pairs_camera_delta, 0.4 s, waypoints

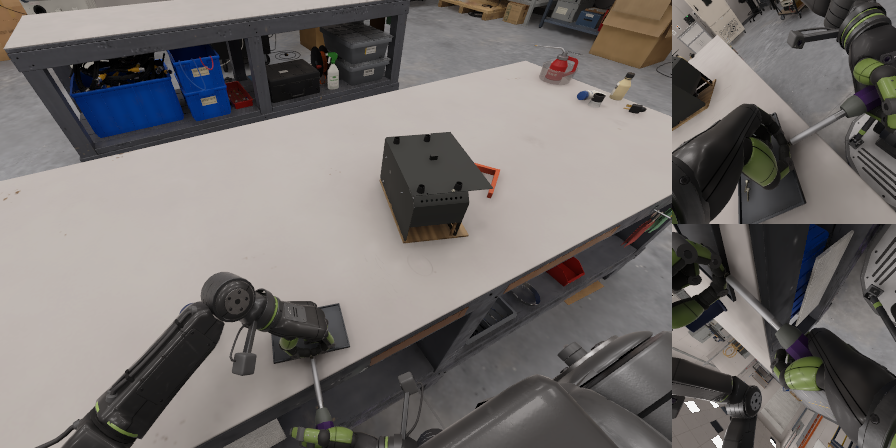R -72 337 469, -92 -20 -35, -40 48 78, 0, tips 34 64 103, 20 39 67, 6 37 67, -9 32 64, -23 34 65. L -47 250 602, 6 77 63, -98 18 -12, 0, tips 18 -39 105, 19 -52 107, 7 -45 63, -10 -43 56, -22 -42 51. Base. Head -26 46. Camera 607, 0 -70 -72

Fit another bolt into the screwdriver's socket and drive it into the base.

R: position x=-1 y=-3 z=+3 rotation rx=+0.1 ry=+0.2 rz=-0.1 thumb thumb_x=+0 thumb_y=+1 thumb_z=-1 index index_x=+1 index_y=+8 index_z=-9 middle middle_x=-1 middle_y=+8 middle_z=-10 ring ring_x=-2 ring_y=+10 ring_z=-13 little little_x=+0 little_y=+7 little_z=-20 | L: position x=+0 y=+3 z=+2 rotation rx=-0.1 ry=-0.1 rz=+0.1 thumb thumb_x=+0 thumb_y=-6 thumb_z=-3 index index_x=+1 index_y=+4 index_z=-1 middle middle_x=+0 middle_y=+0 middle_z=+1 ring ring_x=+0 ring_y=+0 ring_z=+0 little little_x=+0 little_y=+0 little_z=+1 | base forward=+0 left=+0 turn_left=+0.0 | head pan=+0.1 tilt=+0.0
